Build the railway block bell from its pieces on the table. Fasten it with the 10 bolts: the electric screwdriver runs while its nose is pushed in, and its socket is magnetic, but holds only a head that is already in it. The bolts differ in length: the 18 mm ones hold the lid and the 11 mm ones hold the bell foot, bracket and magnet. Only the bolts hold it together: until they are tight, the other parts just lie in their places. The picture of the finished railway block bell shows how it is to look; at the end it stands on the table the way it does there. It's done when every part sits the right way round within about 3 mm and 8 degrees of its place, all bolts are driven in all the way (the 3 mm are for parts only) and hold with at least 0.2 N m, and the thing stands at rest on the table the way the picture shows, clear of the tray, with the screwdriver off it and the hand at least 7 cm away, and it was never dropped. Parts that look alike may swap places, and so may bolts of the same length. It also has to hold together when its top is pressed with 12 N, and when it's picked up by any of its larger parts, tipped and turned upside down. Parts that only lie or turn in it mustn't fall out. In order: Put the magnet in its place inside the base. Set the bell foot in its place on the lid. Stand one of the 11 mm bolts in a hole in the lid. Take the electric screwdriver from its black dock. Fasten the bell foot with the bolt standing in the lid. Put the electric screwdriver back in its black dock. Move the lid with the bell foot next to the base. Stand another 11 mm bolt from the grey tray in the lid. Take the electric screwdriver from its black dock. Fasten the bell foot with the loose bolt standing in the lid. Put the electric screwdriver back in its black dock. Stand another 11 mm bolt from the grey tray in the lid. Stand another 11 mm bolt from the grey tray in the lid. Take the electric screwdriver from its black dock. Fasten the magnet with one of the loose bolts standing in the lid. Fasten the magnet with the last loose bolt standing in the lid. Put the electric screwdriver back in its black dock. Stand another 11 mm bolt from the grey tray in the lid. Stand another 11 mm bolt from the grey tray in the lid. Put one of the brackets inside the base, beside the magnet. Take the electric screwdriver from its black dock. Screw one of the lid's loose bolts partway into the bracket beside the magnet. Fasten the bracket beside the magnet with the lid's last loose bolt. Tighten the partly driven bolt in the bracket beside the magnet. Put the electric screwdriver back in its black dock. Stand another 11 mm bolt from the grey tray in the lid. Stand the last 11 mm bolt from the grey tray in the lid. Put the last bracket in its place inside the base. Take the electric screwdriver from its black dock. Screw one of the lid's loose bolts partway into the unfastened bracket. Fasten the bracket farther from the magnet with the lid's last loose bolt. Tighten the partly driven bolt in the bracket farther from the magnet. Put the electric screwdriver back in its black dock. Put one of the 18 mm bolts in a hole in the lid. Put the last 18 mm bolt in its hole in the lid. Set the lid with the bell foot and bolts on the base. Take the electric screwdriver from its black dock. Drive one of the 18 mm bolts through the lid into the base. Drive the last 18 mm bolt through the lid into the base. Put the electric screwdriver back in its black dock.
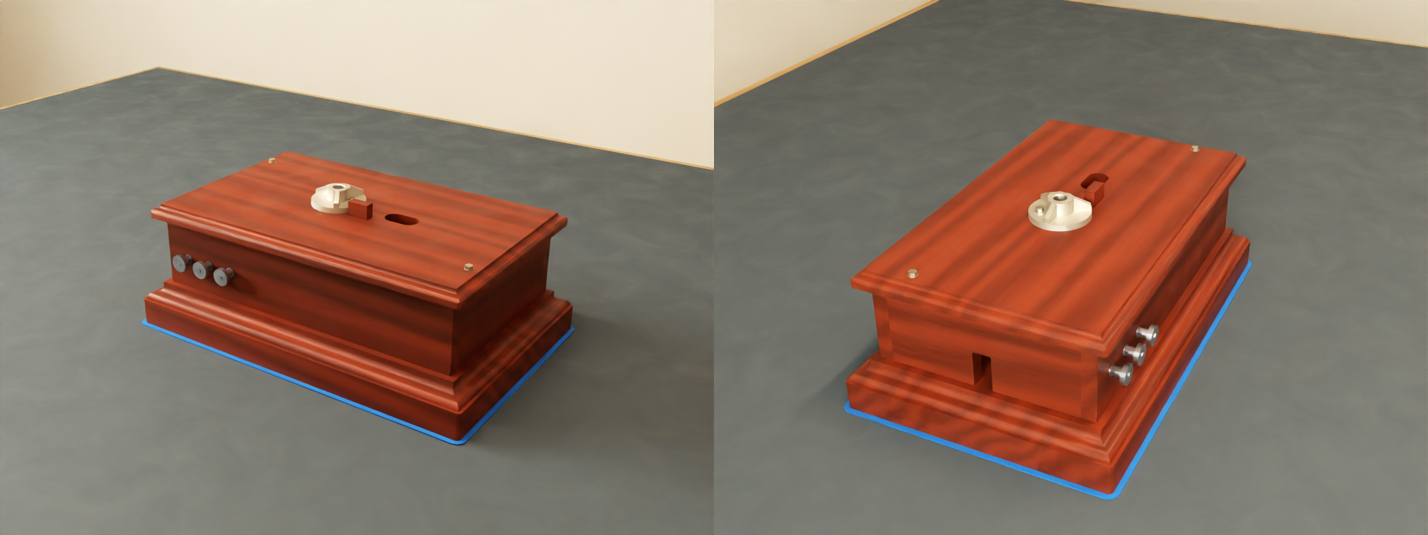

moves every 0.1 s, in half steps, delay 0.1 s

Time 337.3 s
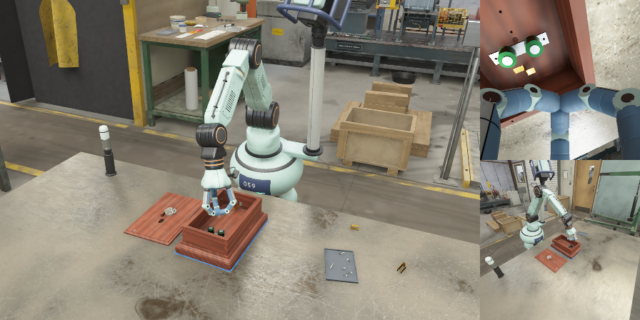C527 R485689537509594468526467409000t500492633i507504632m493504632e506581624

R467492590502510499500
R467496590503510501500
R467500590503510501500
R467506590501510502500
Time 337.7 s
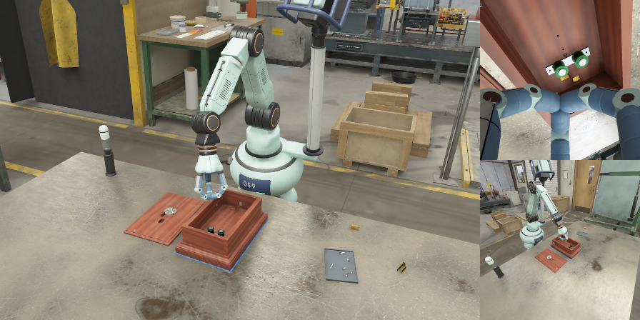C527 R477688560507594467518467407000t500492632i507504632m493504632e508575636

R465516591501510502500m507497496
R468524588502510499500
R470532587502510499500
R472542586503508501500
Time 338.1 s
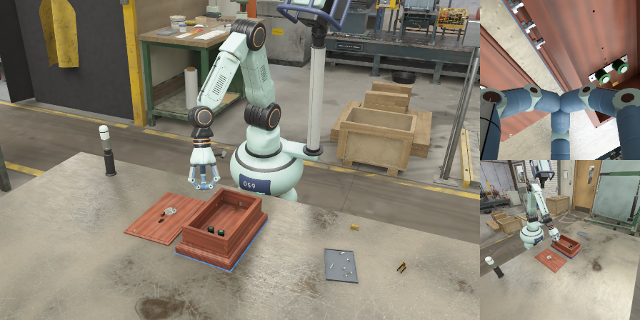C527 R470694579505594466511466407000t500492633i507504632m493504632e508572643

R473550583503508501500
R473556581501510502500
R477558574500508500500i494497496
R480558566500506500500
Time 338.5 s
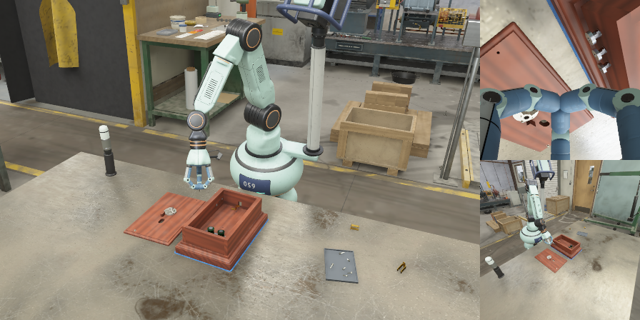C527 R465705594503594466506466406000t500492633i507504632m493504632e503573643

R482552554503506501500
R487544540503506501500
R492536524501504502500
R495528512
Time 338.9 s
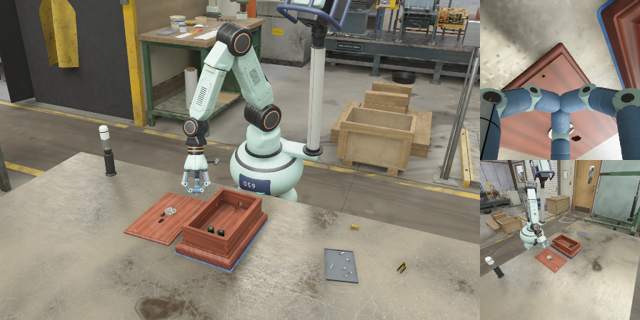C527 R462715603501594466502466406000t500492633i507504632m494504632e495577640

R498520505
hold
hold
R502500499500502500500m506497496
